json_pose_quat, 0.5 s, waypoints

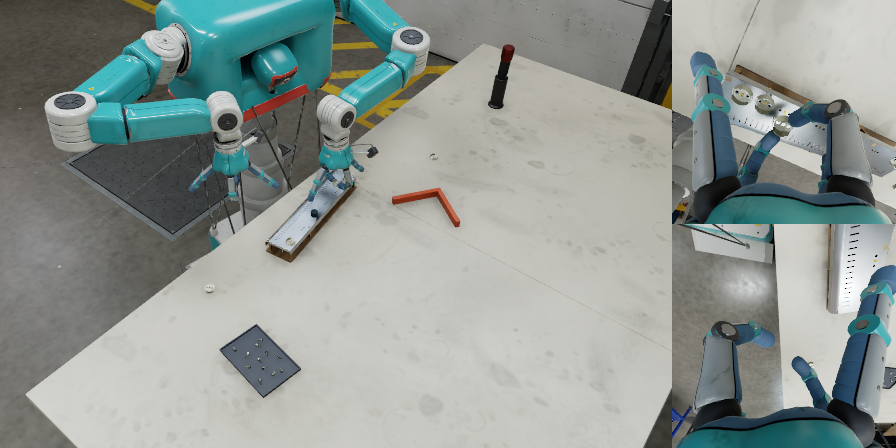R 341 -291 140, 0 0 -100, 80 -59 0, 30, tips 0 -22 111, 95 0 110, 0 22 111, -96 0 108. L 408 -40 61, 0 0 -100, 100 0 0, 18, tips 0 16 111, 86 0 117, 0 -16 111, -83 0 118. Base. Camera 1307 -829 1091, -54 47 -70, 66 75 0
{"right": {"position": [0.341, -0.291, 0.140], "rotation": [0.000, 0.893, 0.450, 0.000], "gripper": 0.030, "thumb": [0.000, -0.022, 0.111], "index": [0.095, 0.000, 0.110], "middle": [0.000, 0.022, 0.111], "ring": [-0.096, 0.000, 0.108]}, "left": {"position": [0.408, -0.040, 0.061], "rotation": [0.001, -0.706, -0.709, -0.001], "gripper": 0.018, "thumb": [0.000, 0.016, 0.111], "index": [0.086, 0.000, 0.117], "middle": [0.000, -0.016, 0.111], "ring": [-0.083, 0.000, 0.118]}, "base": [0.000, 0.000, 0.000]}

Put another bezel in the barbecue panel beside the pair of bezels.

{"right": {"gripper": 0.029, "thumb": [0.000, -0.021, 0.111], "index": [0.096, 0.000, 0.109]}, "left": {"position": [0.410, -0.041, 0.044], "rotation": [0.001, -0.709, -0.705, -0.001], "gripper": 0.015, "thumb": [0.000, 0.015, 0.110], "index": [0.091, 0.000, 0.112], "middle": [0.000, -0.013, 0.110], "ring": [-0.088, 0.000, 0.115]}, "base": [0.000, 0.000, -0.001]}
